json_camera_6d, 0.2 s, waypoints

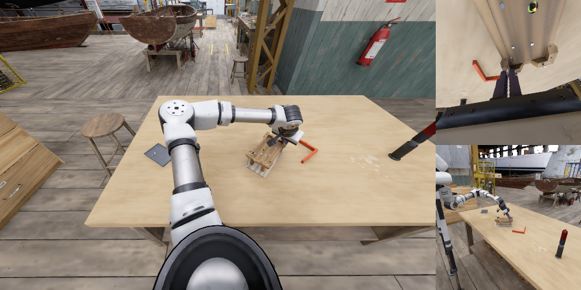R 316 -20 681, 34 32 88, -72 -52 47, 6. Base. Head 0 46. Camera 587, 0 -69 -72
{"arm": {"position": [0.316, -0.020, 0.681], "rotation": [-0.608, 0.792, -0.057, -0.718, -0.518, 0.465], "gripper": 0.006}, "base": [0.000, 0.000, 0.000], "head": [-0.001, 0.804]}

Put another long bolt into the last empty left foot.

{"arm": {"position": [0.316, -0.020, 0.681], "rotation": [-0.608, 0.792, -0.058, -0.718, -0.518, 0.464], "gripper": 0.000}, "base": [0.000, 0.000, 0.000], "head": [-0.002, 0.805]}
